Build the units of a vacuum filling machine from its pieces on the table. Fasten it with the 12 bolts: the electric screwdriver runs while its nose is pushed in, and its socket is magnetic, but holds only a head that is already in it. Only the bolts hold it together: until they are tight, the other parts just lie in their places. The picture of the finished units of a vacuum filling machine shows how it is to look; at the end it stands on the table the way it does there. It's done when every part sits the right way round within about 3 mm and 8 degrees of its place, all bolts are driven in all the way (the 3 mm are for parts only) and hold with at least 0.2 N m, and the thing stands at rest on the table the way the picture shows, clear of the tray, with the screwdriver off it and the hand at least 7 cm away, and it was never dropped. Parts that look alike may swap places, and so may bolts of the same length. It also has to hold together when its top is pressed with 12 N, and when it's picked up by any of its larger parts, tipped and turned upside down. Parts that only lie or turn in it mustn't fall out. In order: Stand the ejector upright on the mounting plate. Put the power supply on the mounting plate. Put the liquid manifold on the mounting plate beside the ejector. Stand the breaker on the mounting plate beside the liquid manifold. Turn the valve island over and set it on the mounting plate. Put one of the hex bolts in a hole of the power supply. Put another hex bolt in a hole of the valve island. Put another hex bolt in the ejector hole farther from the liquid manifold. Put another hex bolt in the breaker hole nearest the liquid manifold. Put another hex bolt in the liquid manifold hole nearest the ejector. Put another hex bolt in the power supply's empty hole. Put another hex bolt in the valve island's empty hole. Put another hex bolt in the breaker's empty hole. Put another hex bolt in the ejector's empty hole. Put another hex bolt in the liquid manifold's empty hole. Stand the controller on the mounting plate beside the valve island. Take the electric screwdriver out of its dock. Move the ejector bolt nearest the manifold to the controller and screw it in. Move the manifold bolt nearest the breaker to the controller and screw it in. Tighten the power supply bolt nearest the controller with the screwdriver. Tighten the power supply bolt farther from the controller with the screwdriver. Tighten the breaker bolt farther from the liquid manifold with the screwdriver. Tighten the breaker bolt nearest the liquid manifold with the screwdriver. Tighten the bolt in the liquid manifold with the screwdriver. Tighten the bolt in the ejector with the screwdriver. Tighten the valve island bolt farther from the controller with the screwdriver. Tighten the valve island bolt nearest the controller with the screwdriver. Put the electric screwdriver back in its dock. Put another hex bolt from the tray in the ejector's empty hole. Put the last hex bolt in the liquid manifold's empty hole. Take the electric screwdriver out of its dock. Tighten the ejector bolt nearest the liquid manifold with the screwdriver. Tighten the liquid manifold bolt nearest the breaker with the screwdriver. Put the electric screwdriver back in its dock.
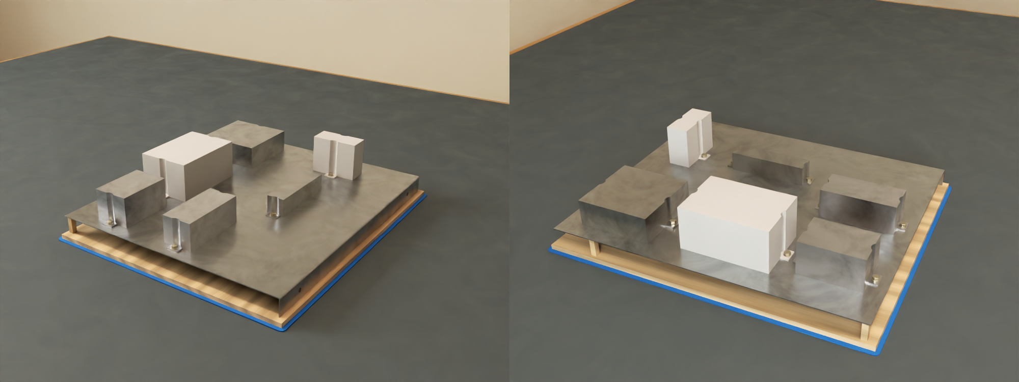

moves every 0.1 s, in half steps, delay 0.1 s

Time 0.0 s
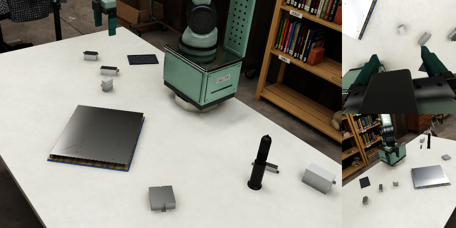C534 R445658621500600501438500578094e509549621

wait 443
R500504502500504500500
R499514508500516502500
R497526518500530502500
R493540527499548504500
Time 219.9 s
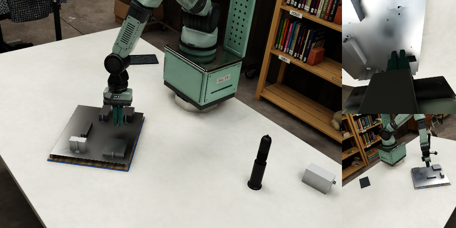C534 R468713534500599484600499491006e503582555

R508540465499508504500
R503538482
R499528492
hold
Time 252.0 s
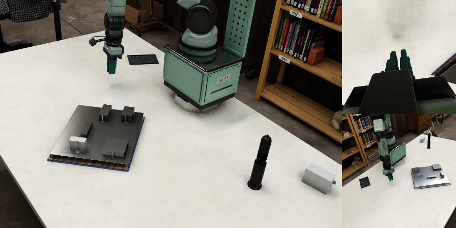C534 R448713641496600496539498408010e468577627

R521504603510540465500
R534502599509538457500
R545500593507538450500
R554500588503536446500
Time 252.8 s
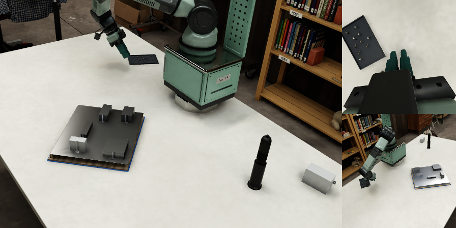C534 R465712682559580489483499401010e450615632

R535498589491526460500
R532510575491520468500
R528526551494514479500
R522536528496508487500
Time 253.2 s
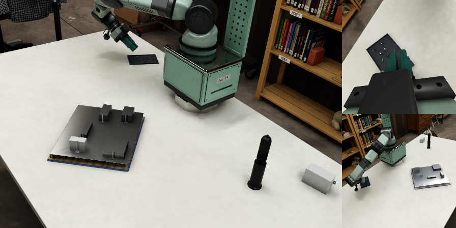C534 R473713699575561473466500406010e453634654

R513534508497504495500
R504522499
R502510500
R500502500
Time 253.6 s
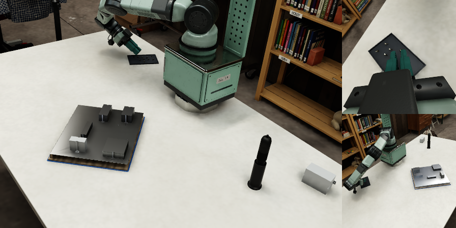C534 R475719702576557470463500407010e455639657

hold
hold
hold
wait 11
R504508499
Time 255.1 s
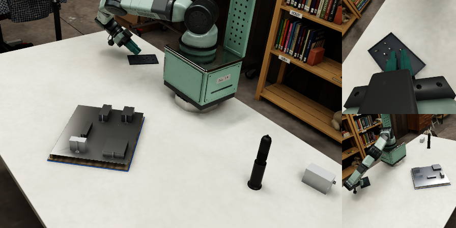C534 R475719702576558470464500407010e455639657

R509516497
R513522496502500498500
R513526494
R511522494
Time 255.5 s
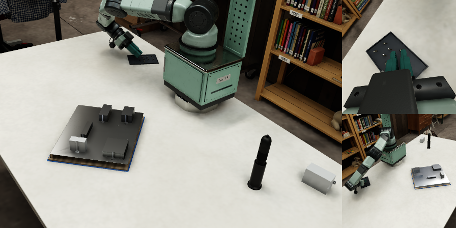C534 R478724701577557471464501407010e455642656

R505514497
R500510498
R500510500
hold
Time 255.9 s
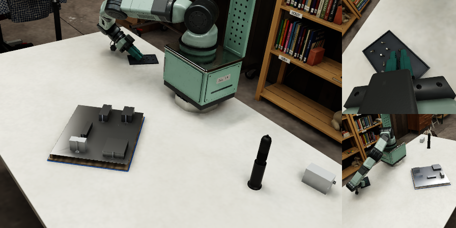C534 R478726700576557471464501407010e455644656

hold
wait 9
R500500500500500500497
R500500500500500500507
hold
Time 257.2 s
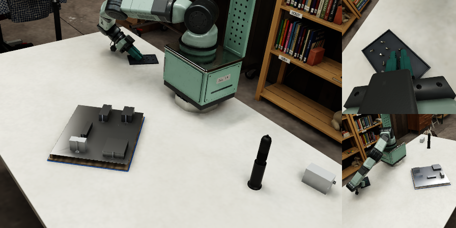C534 R478727700576557471464501407008e455644656

R500500500500500500497
hold
hold
hold
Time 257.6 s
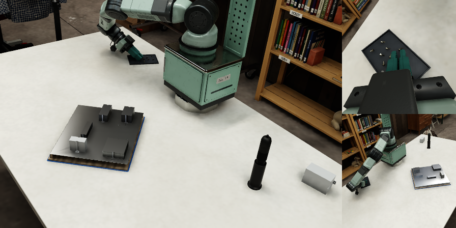C534 R478727700576557471464501407006e455644656

R500500500500500500507
hold
hold
hold
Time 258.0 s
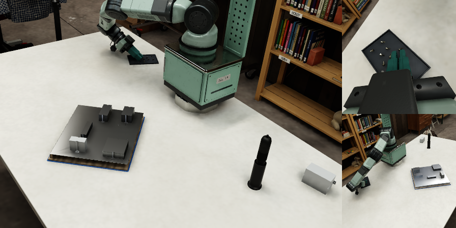C534 R478727700576557471464501407006e455644656

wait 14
R500500500500500500504
R500488498
R498472498
R492460486499494504500
R484458473501486508500
R472472452504476515500
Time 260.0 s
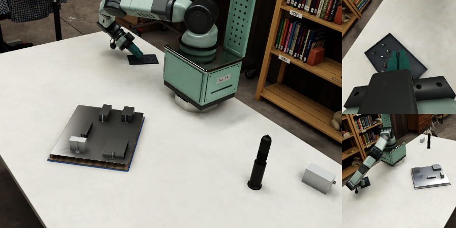C534 R477720698576559473467500406006e452635650

R459488432502468521500
R451496420502462525500
R451498420503462527500
R451496418501462529500
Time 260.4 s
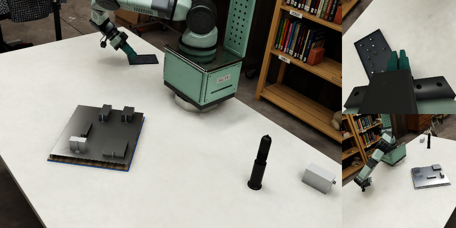C534 R468718683570571493491498400006e449621627

R452496417499460528500
R452496415498460526500
R450496412493460527500
R456496415491460527500
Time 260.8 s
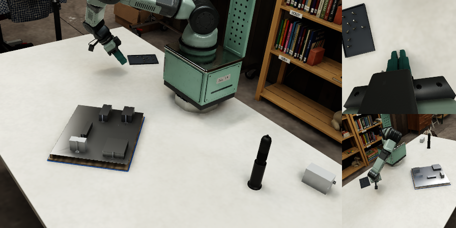C534 R457717665553584510521499402006e453607608

R457494409489458527500
R463494408487460526500e537436464
R468494403485460526500
R476494403484460524500
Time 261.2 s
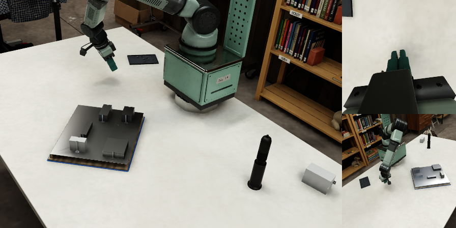C534 R448716645530594516551498414006e461593598

R481494397482458523500
R488494396480458521500
R495494398479458519500
R504494397475458518500
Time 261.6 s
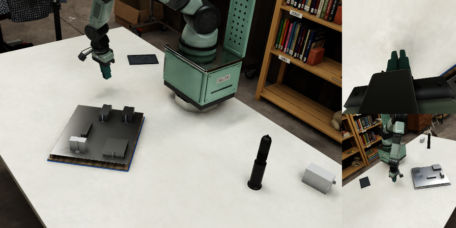C534 R445715623510599509575498434006e468582599

R510492396473458516500
R517492399473458514500
R525492401472458511500
R529494402472460511500
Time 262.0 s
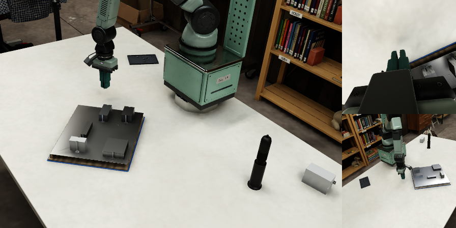C534 R447713601498600491593498463006e470576611

R530498410474462510500
R522514429479472506500
R511532457487484502500
R506540479
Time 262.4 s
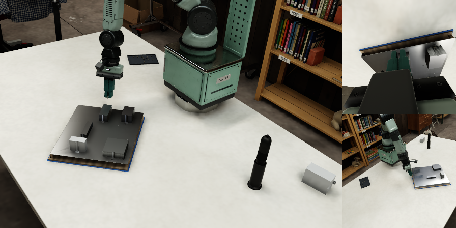C534 R452715584496597474599500486006e464582622

R502536490498498500500
R498522498
R500506500
hold
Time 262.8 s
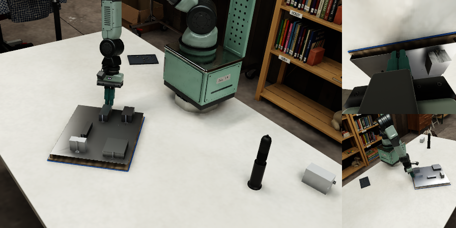C534 R452721582497596473599500488006e461587624

hold
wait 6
R500502498
R499506494
R499506494
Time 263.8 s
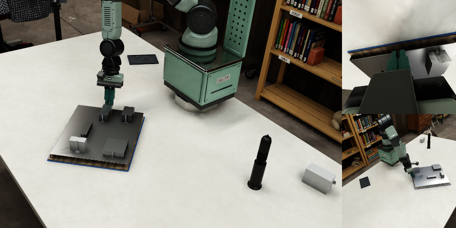C534 R453721581497596473599500488006e461588623

R499506496500502500500
hold
R500502500
hold
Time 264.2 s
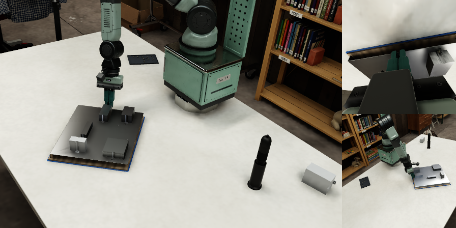C534 R453722580496596473599500487006e460589623

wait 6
R500502500
hold
R500502500
R500502500
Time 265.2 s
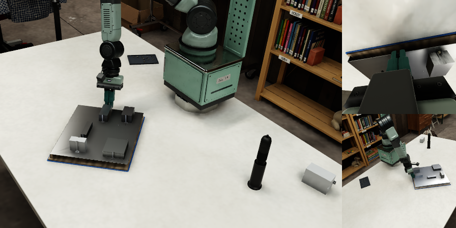C534 R453723580496596473599500487006e460589623

hold
R500502500
hold
R500502500
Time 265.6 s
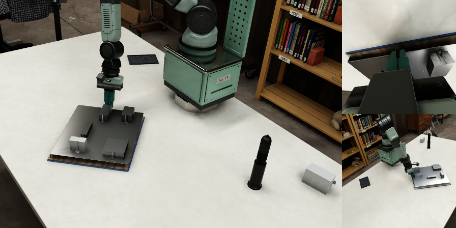C534 R452723580496596473599500487006e460590623

R500502500
R500502500
R500502500
R500502500
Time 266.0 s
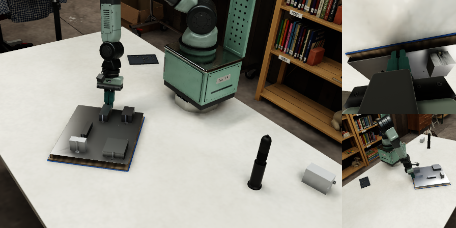C534 R453723580496596473599500487006e459590623

R500502500
R500502500
R500502500
hold
